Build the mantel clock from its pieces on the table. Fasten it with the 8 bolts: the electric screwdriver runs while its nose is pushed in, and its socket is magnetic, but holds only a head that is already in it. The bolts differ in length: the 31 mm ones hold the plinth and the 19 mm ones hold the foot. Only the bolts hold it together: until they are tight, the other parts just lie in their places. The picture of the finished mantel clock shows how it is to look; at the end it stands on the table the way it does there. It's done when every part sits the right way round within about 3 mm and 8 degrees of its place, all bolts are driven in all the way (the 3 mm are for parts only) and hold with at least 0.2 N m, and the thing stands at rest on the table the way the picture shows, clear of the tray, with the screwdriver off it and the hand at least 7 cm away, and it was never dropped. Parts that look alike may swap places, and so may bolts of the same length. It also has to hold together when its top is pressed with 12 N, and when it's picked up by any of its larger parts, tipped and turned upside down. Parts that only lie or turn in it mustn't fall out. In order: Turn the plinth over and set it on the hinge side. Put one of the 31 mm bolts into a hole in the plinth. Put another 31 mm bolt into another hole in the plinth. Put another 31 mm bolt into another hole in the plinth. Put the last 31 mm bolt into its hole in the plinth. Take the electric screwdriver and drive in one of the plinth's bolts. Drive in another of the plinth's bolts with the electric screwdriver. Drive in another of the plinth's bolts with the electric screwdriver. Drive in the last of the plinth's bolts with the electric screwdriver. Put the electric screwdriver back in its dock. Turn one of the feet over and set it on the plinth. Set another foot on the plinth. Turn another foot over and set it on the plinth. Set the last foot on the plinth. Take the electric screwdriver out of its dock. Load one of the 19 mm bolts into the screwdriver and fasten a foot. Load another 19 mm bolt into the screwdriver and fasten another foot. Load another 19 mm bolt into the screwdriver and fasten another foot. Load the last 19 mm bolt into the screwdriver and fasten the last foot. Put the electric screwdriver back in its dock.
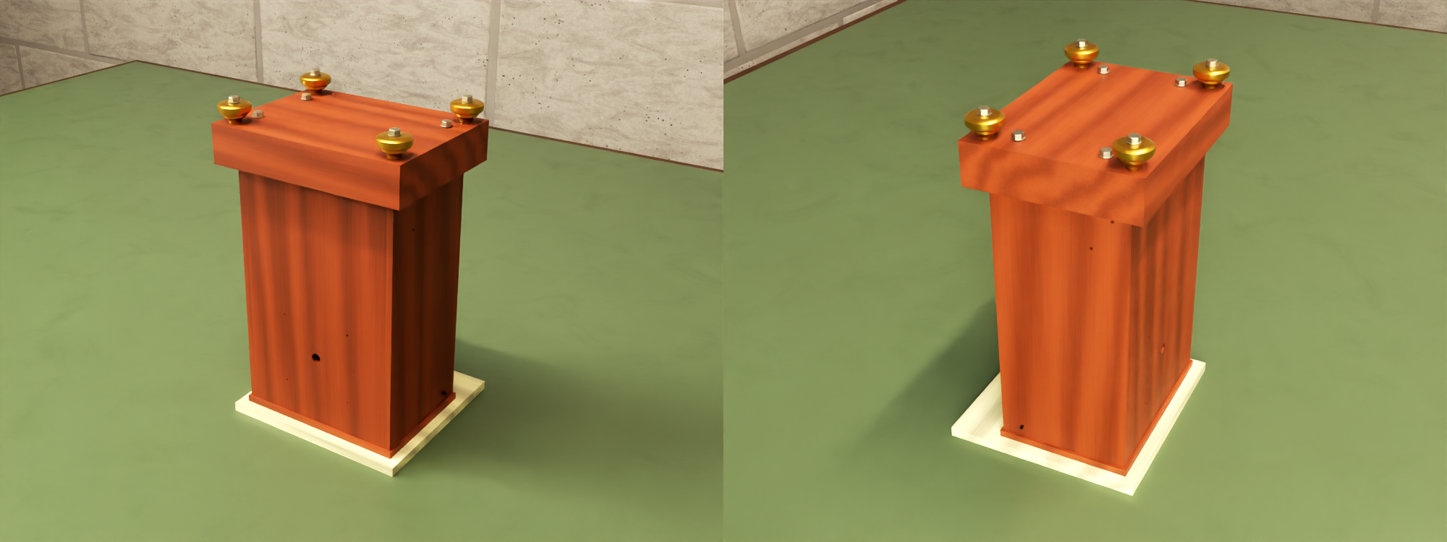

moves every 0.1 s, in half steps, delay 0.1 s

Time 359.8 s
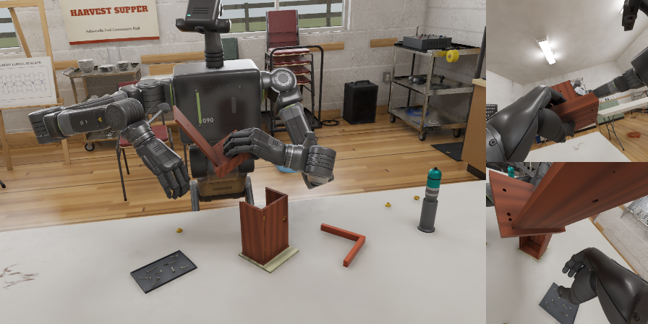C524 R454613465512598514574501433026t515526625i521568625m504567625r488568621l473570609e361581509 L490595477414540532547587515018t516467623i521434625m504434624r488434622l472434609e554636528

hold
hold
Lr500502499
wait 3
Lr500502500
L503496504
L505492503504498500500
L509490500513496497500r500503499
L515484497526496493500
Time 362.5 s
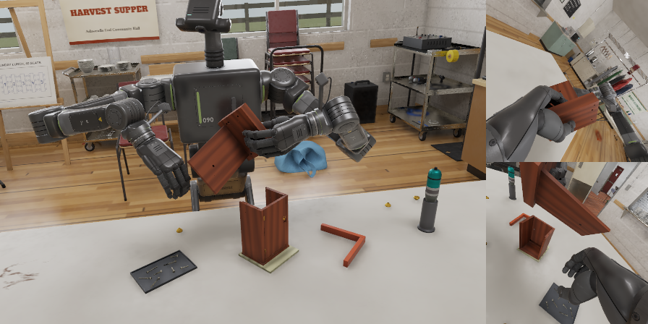C524 R454613465512598514574501433026t515526625i521568625m504567625r488568621l473570609e361580509 L503581473413513548545478587018t515467623i521434625m504434624r487434622l472434609e585615531

L514484498549490487500
L514484498548492486500
L514484498548492486500
L513484500548490486500l500501500
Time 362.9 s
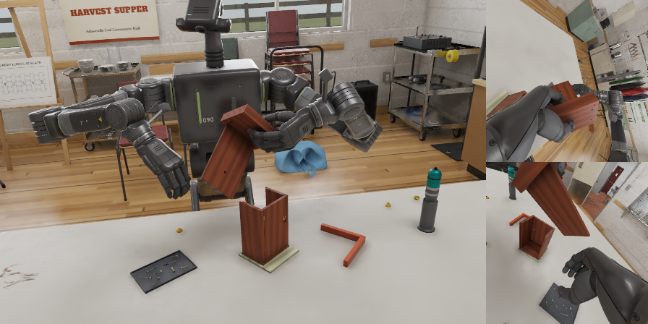C524 R454613465512598514574501433026t515526625i521568625m504567625r488568621l473570609e361580509 L506578472411504545533440573018t515467623i521434625m504434624r487434622l472434609e589604528

L513484500548490486500
L516482499548490486500
L516482499548490486500l500502500
L516482499547492488500e500458487
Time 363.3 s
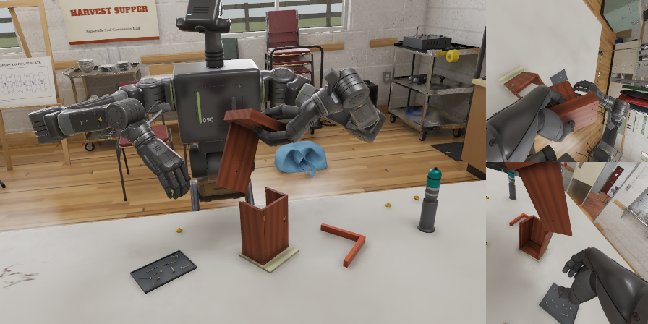C524 R454613465512598514574501433026t515526625i521568625m504567625r488568621l473570609e361580509 L509575472408499539523418553018t515467623i521434625m504434624r487434622l472434610e590598527

L519482498547492488500l500501500
L521484498547490488500
L521490498545492487500
L516508499534494490500
